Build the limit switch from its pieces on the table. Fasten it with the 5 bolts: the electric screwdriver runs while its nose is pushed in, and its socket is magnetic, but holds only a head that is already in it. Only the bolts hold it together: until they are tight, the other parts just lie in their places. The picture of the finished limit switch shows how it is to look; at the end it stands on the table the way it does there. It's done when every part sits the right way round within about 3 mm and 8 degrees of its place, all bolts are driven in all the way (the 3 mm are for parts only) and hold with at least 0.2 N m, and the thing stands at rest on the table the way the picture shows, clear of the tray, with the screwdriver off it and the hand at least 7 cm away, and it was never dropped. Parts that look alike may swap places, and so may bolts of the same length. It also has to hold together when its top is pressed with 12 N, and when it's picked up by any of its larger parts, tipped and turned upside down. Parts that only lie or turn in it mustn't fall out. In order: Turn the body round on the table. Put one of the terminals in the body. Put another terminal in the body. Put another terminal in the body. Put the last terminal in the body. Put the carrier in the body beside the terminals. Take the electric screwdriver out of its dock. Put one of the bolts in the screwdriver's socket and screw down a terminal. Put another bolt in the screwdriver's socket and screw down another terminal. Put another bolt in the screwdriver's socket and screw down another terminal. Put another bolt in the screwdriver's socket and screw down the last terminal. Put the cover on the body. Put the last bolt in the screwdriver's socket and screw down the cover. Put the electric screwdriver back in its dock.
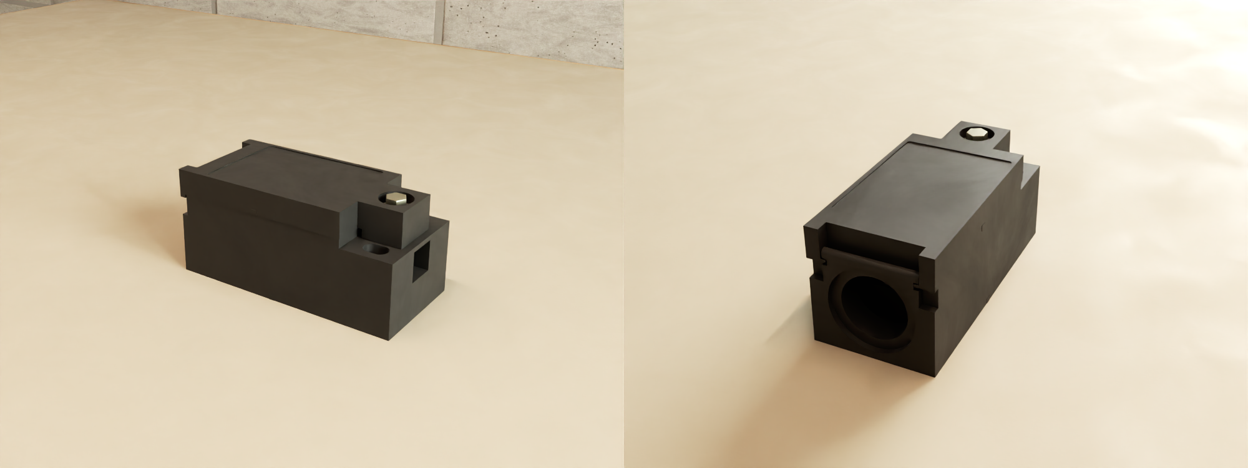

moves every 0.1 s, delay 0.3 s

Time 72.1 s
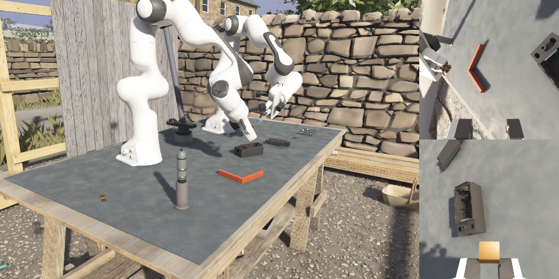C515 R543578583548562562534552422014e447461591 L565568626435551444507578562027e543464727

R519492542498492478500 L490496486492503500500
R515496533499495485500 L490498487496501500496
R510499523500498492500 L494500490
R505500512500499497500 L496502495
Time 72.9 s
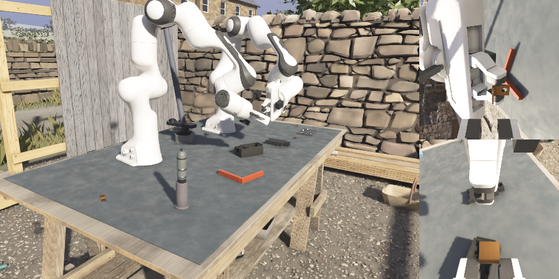C515 R554572611558539572570520432014e451462594 L561564618430537439512591541013e546466723

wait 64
L499500499
L497502497
L493504495500501500500
L490507492
L489508490499501500500
L488508491
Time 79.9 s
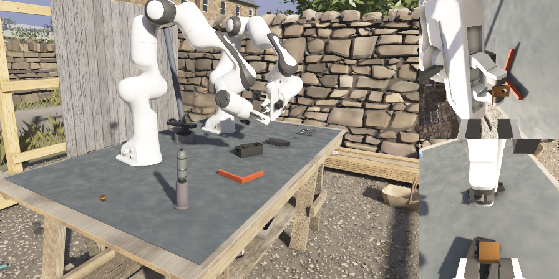C515 R554572611558539572570520432014e451462594 L561564618430537438512591541013e546466723

L490505493
L493502495
L496502496
L498501497
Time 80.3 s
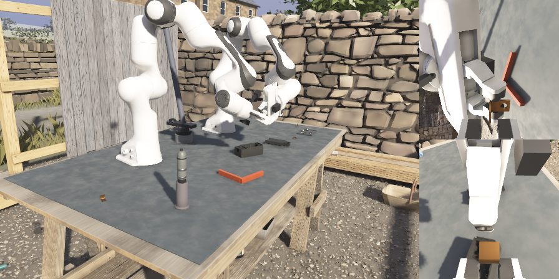C515 R554572611558539572570520432014e451462594 L557567614429536439512591540013e547467720

L499501498
hold
hold
L500499500500500501495
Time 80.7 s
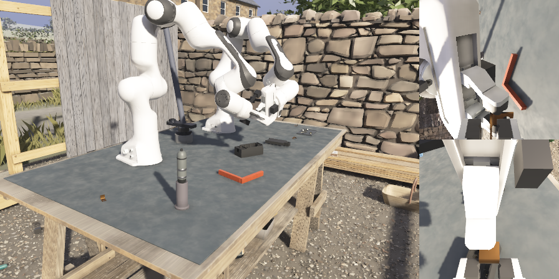C515 R554572611558539572570520432014e451462594 L554568612429536439512591540013e547468719

hold
L500500500500500500500
hold
L500500500500500500497
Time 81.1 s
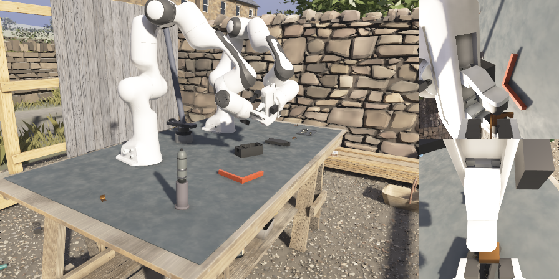C515 R554572611558539572570520432014e451462594 L554568612429536439512591540013e548468719

L500500500
hold
hold
hold
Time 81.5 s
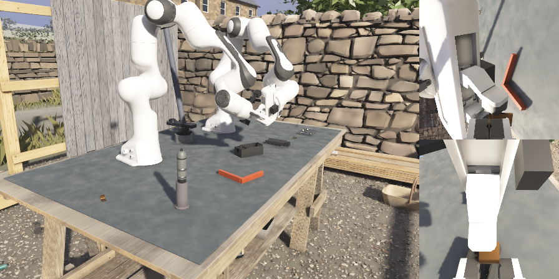C515 R554572611558539572571520432014e451462594 L554568612429536439512591540001e548468719

hold
hold
hold
hold
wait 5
